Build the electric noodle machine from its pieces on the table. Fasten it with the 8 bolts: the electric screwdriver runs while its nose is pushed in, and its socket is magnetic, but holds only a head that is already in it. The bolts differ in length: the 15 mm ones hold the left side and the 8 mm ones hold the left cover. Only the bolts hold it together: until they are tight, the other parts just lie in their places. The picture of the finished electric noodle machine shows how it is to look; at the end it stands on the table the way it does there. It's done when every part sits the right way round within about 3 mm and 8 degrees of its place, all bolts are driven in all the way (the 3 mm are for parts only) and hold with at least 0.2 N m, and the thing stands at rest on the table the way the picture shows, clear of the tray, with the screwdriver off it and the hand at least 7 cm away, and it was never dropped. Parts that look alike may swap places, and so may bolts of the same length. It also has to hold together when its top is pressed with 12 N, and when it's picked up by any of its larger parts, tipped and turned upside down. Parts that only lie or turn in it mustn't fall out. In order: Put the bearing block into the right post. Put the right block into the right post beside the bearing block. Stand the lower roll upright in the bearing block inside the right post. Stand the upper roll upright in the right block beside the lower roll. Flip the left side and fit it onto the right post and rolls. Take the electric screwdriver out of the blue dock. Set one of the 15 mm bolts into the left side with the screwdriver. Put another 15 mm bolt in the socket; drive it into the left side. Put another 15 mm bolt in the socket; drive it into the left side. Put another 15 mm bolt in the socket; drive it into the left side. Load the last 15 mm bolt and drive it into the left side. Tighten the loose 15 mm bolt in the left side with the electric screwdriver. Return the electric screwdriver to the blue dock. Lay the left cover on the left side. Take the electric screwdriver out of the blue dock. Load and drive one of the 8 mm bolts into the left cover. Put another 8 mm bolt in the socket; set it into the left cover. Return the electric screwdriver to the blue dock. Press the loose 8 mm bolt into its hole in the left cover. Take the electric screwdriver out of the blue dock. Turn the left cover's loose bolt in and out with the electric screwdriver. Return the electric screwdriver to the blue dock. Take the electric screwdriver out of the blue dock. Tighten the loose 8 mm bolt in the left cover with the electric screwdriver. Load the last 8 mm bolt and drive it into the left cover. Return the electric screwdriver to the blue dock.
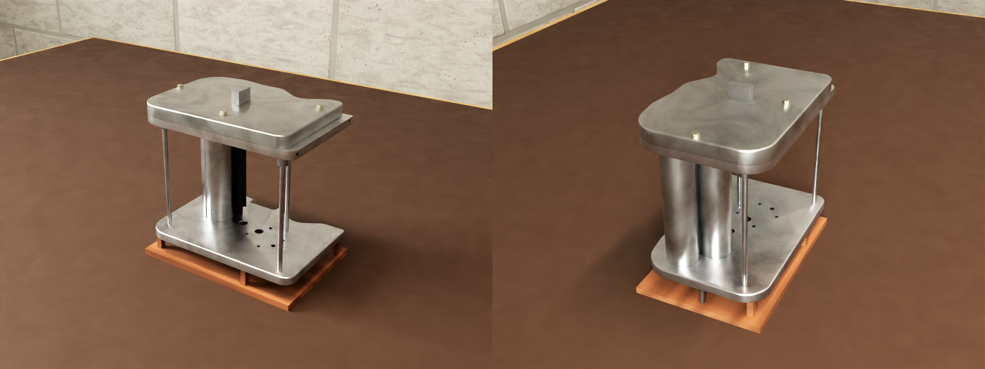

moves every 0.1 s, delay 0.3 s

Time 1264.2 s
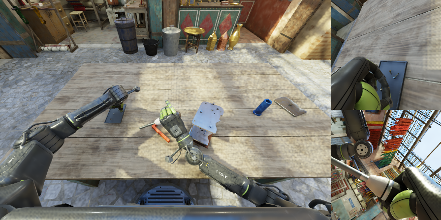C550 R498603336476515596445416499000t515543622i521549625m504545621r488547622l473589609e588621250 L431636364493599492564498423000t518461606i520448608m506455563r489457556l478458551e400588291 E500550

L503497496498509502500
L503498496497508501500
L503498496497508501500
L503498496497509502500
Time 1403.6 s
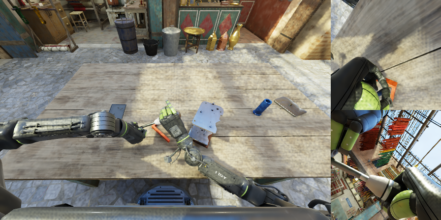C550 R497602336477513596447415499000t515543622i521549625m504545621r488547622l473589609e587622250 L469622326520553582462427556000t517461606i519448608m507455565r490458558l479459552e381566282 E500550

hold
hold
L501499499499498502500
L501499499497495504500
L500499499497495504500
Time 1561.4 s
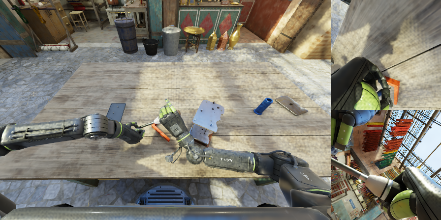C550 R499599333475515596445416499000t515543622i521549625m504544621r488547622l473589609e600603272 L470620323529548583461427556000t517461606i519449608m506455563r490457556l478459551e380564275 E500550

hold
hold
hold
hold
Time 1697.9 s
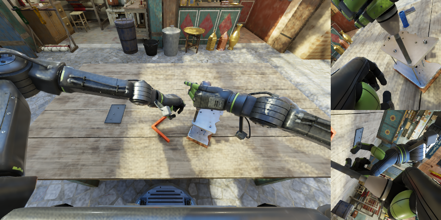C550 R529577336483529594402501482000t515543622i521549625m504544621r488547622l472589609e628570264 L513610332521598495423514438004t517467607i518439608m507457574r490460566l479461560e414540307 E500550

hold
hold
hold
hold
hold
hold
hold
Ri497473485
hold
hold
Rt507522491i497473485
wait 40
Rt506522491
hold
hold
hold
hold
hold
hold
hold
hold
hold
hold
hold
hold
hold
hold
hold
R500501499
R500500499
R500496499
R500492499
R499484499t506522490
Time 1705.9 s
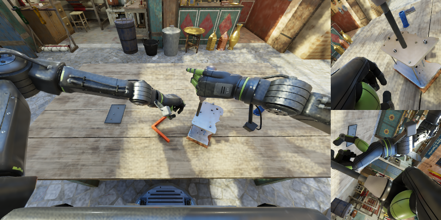C550 R529564336483529594402501482000t515543622i521549625m504544621r488547622l473589609e628565266 L513610332521598495423514438004t517467607i518439608m507457574r490460566l479461560e414540307 E500550

hold
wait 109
R501499499500501500500 L497498499500499500500
R505499500500502500500 L492496499500498500500
R512500502500503500500 L485493499500496501500
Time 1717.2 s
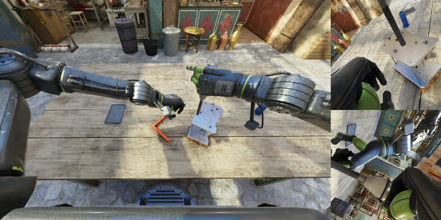C550 R529563335483529594402501482000t515543622i521549625m504544621r488547622l473589609e628564267 L513610332521598495423514438004t517467607i518439608m507457574r490460566l479461560e414540307 E500550

R522502504500504499500 L475490500500493502500e483491489
R531504507499505499500 L467486502500490502500
R540504509499506500500 L460483503500488502500
R544505512500507500500 L457481503500487503500e472486476
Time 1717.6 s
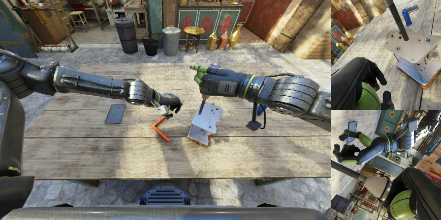C550 R533564336486528595401501486000t515543622i521549625m504544621r488547622l473589609e629564264 L509608332520598496425513435004t517467607i518439608m507457574r490460566l479461560e411540305 E500550

R544506513500507500500 L456481503500487504500
R543507513500508500500 L456482502499487504500
R543506512500508499500 L455483502499487503500
R543506512499507499500 L455483502500487503500e477492472
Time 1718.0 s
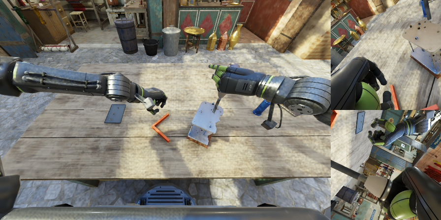C550 R551566341495528596400501495000t515543622i521549625m504544621r488547622l473589609e633558250 L492601334517598500438511422004t517467607i518439608m507457574r490460566l479461560e399535297 E500550

R543505511499507500500 L457482503500487504500
R544506510500508500500 L459482504499487504500
R545506509500508499500 L459484504498486504500
R545504508500507499500 L459484503498486503500
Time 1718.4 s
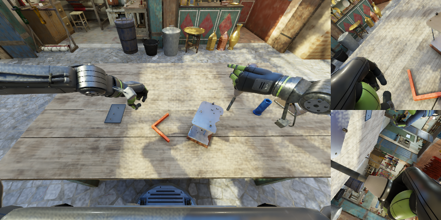C550 R571569347505528596400501505000t515543622i521549625m504544621r488547622l473589609e635554240 L473594335513599502454508412004t517467607i518439608m507457574r490460566l479461560e388531285 E500550

R544504508499507500500 L458483502499487503500
R543504509500508500500 L457482501499487503500e488500476
R543503510500508500500 L458481502498487503500
R544502510500507500500 L461482502498488503500
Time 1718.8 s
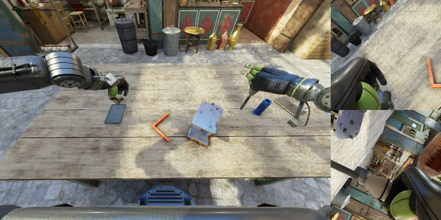C550 R591573352516528595401501516000t515543622i521549625m504544621r488547622l473589609e635551234 L456587337508600502473504404004t517467607i518439608m507457574r490460566l479461560e380531274 E500550

R545502510499507499500 L465484501499489503500
R545504511499507499500 L472488500499491503500
R544505511500508500500 L480492501499494502500
R543506512500508500500 L488495501499496501500
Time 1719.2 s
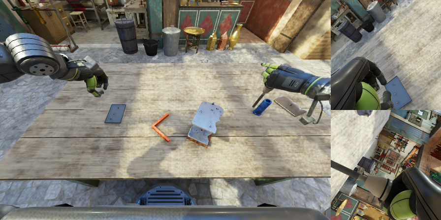C550 R610574357526528592404501527000t515543622i521549625m504544621r488547622l473589609e635552233 L438580338504600501490501400004t517467607i518439608m507457574r490460566l479461560e376532265 E500550

R544507511500507500500 L494498500
R544506511500507500500
R543506510500508500500
R540505509499507500500
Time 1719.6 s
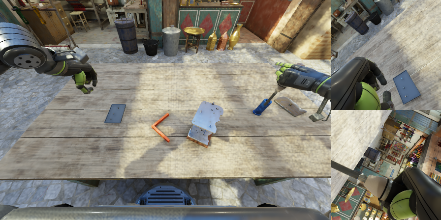C550 R629577362536528589407501537000t515543622i521549625m504544621r488547622l473589609e635553236 L431577339502600500499500400004t517467607i518439608m507457574r490460566l479461560e374533262 E500550

R536504508499507500500 L499499499
R528502507500505500500
R518501504500504500500
R510500502
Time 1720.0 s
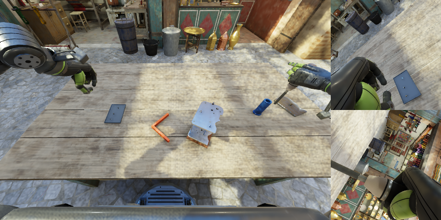C550 R648580367545528585412501547000t515543622i521549625m504544621r488547622l473589609e634555241 L431577339501600500499500400004t517467607i518439608m507457574r490460566l479461560e374533262 E500550

R504499500
hold
hold
hold
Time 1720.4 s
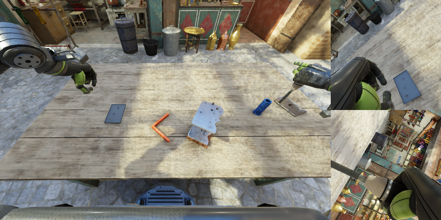C550 R656582369549528583414501551000t515543622i521549625m504544621r488547622l473589609e634557246 L431577339501600500499500400004t517467607i518439608m507457574r490460566l479461560e374533262 E500550

hold
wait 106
Re500505500
Le500498499
Re500507499
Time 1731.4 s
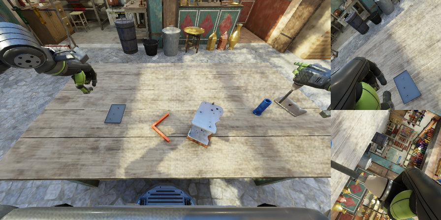C550 R656582369549528583414501551000t515543622i521549625m504544621r488547622l473589609e634557246 L431577339501600500499500400004t517467607i518439608m507457574r490460566l479461560e374533262 E500550

Le500496500
Re499511500 L499501498500500500500
Le499495500
Re499514500
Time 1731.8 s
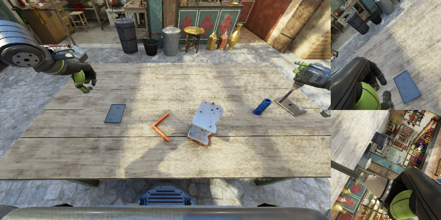C550 R656580369549527583414501551000t515543622i521549625m504544621r488547622l473589609e634558246 L431576339501600500499500400004t517467607i518439608m507457574r490460566l479461560e374533261 E500550

R500490499e498514500 Le499496500
Re498518501
Re498513500
Re497517501
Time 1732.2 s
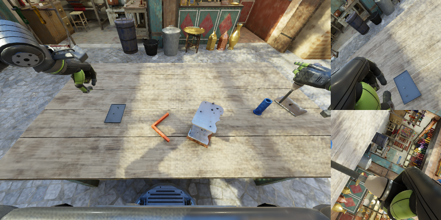C550 R656580369549527583414501551000t515543622i521549625m504544621r488547622l473589609e634560246 L431576339501600501499501400004t517467607i518439608m507457574r490460566l479461560e374532261 E500550

Re497516502
Re496518503
Re494521505
Re492522506
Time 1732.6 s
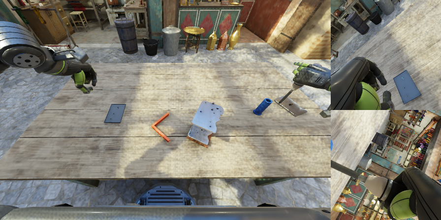C550 R656581369549528583414501551000t515543622i521549625m504544621r488547622l473589609e633568246 L431576339501600500499500400004t517467607i518439608m507457574r490460566l479461560e374532261 E500550

Re493518506
hold
hold
hold
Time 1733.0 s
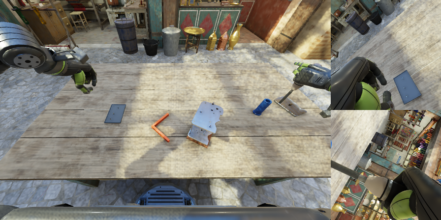C550 R656582369549528583414501551000t515543622i521549625m504544621r488547622l473589609e630577248 L431577339501600500499500400004t517467607i518439608m507457574r490460566l479461560e374532262 E500550

hold
hold
hold
hold
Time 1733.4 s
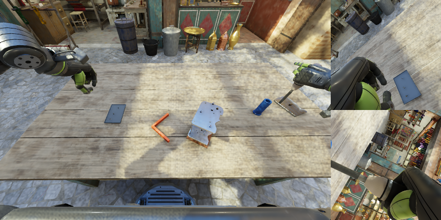C550 R656582369549528583414501551000t515543622i521549625m504544621r488547622l473589609e629579249 L431577338501600500499500400004t517467607i518439608m507457574r490460566l479461560e374533261 E500550

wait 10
Rt507522491
hold
hold
hold
hold
hold
hold
hold
R497497502
R495497505
R493496509501500501500
R491496511
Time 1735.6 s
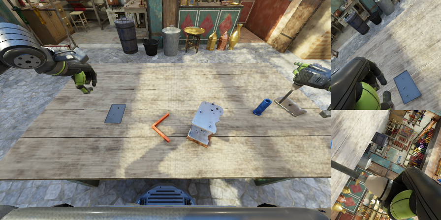C550 R656582369549528583414501551000t515543622i521549625m504544621r488547622l473589609e630579249 L431577339501600500499500400004t517467607i518439608m507457574r490460566l479461560e374533261 E500550

R488497512
R488499511
R490502509501500500500
R493505506
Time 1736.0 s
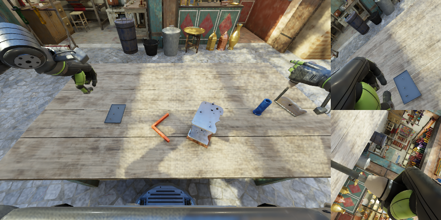C550 R653581374549527583414500551000t515543622i521549625m504544621r488547622l473589609e628580253 L431577339501600500499500400004t517467607i518439608m507457574r490460566l479461560e374533262 E500550

R497506502
R498508500
R499509499
R499508499
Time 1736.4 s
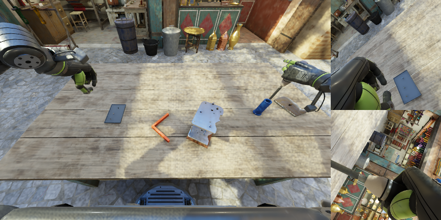C550 R650583378549526583414499551000t515543622i521549625m504544621r488547622l473589609e627582256 L431577339501600500499500400004t517467607i518439608m507457574r490460566l479461560e374533261 E500550

R500506499
R499505500
R499503499
R499501498
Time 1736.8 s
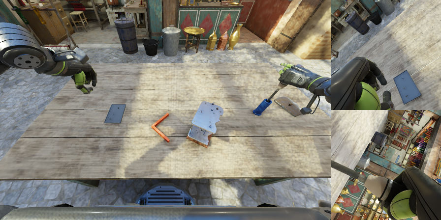C550 R650588378549526583414499551000t515543622i521549625m504544621r488547622l473589609e626585256 L431577339501600500499500400004t517467607i518439608m507457574r490460566l479461560e374533261 E500550

R499499498
hold
hold
hold
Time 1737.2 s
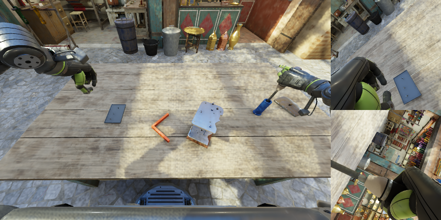C550 R650590378549526583414499551000t515543622i521549625m504544621r488547622l473589609e625586257 L431577338501600500499500400004t517467607i518439608m507457574r490460566l479461560e374533261 E500550

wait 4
R499498499
R499501499
R499506498
R499512498
R499517499
R499522499
R499523499e494511502
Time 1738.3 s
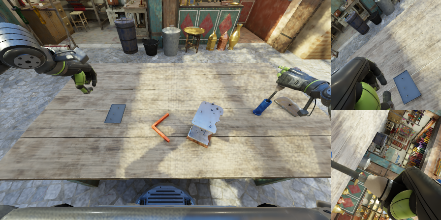C550 R650592378549526583414499551000t515543622i521548625m504544621r488547622l473589609e625587257 L431577339501600500499500400004t517467607i518439608m507457574r490460566l479461560e374533261 E500550

R499522499
R499517499
R498511499
R498505499
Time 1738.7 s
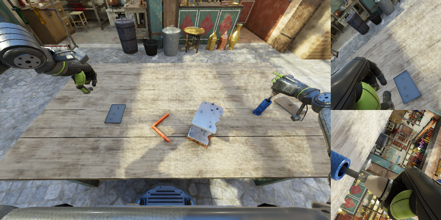C550 R650601378549526583414499551000t515543622i521548625m504544621r488547622l473589609e622592257 L431577339501600500499500400004t517467607i518439608m507457574r490460566l479461560e374533261 E500550

hold
R499498498
Rt507523490
hold
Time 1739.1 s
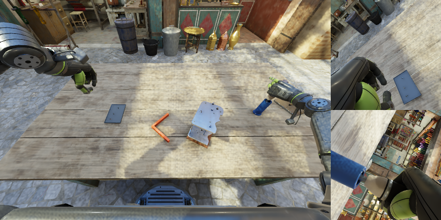C550 R650607378549526583414499551000t515543622i521548625m504544621r488547622l473589609e620595258 L431577339501600500499500400004t517467607i518439608m507457574r490460566l479461560e374533261 E500550

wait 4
R499499499
R500501499
R499503500
R499503500
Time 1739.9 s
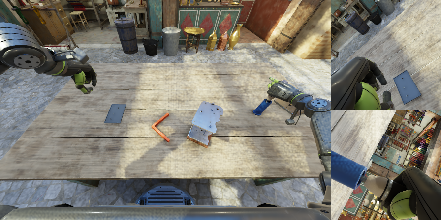C550 R650607378549526583414499551000t515543622i521549625m504544621r488547622l473589609e620595257 L431577339501600500499500400004t517467607i518439608m507457574r490460566l479461560e374533261 E500550

R499503499
R500503498
R499504498
R499497499
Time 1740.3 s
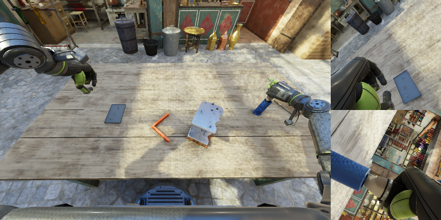C550 R650609378549526583414499551000t515543622i521549625m504544621r488547622l473589609e619596258 L431577339501600500499500400004t517467607i518439608m507457574r490460566l479461560e374533261 E500550

hold
hold
hold
hold
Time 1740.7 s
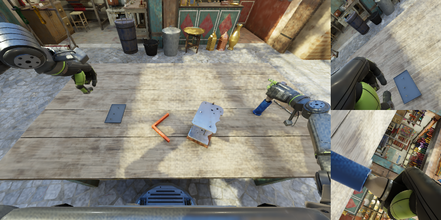C550 R650610378549527583414499551000t515543622i521548625m504544621r488547622l473589609e619597259 L431577339501600500499500400004t517467607i518439608m507457574r490460566l479461560e374533262 E500550

hold
Rt508523490
hold
hold
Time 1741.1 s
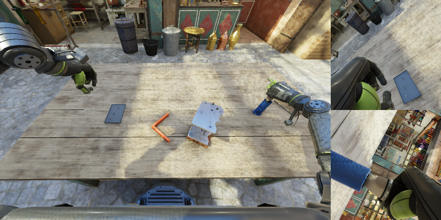C550 R650609378549526583414499551000t515543622i521548625m504544621r488547622l473589609e619596258 L431577338501600500499500400004t517467607i518439608m507457574r490460566l479461560e374533261 E500550

hold
R499498499t504513495i498485493
Rt500501500i500499500m500499500
Rt500498500i500502500m500502500r500502500l500502499
Rt500496500i500503500m500505500r500504500l500504499
Rt499490501i500510499m499510501r500514500l500508497
Rt499472502i501525499m499528505r500529501l500512495
Rt499463501i499533500m499537504r500531500l500510495
Rt500472501i499524501r499522500l500507496
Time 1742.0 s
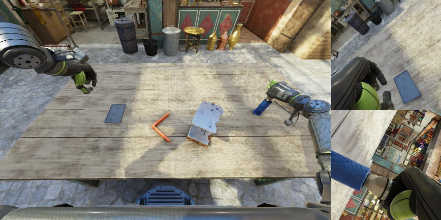C550 R650609378549526583414499551000t516540622i522553626m504547621r488550622l472592608e619596258 L431577339501600500499500400004t517467607i518439608m507457574r490460566l479461560e374533261 E500550

Rt500487500i499515500m501516500r500516499
R500499499m501508500
hold
hold
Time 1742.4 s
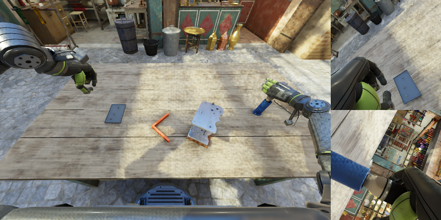C550 R650609378549527583414499551064t515505624i521585626m503584625r488582622l473601604e619596258 L431577339501600500499500400004t517467607i518439608m507457574r490460566l479461560e374533262 E500550

hold
Rl499501499
Rl499499501
Rl499497502
R499497499l500496502
R500493498l500494503
R501487498l500493503
R500479498
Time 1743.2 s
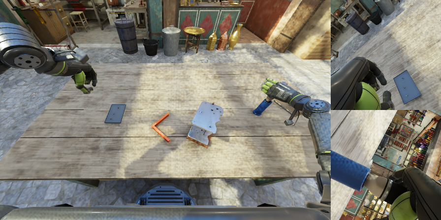C550 R650609378549527583414499551070t515504625i521589625m504589625r488590622l472600605e619596258 L431577339501600500499500400004t517467607i518439608m507457574r490460566l479461560e374533262 E500550

R499472499
R499466499
R499463499
R499461499
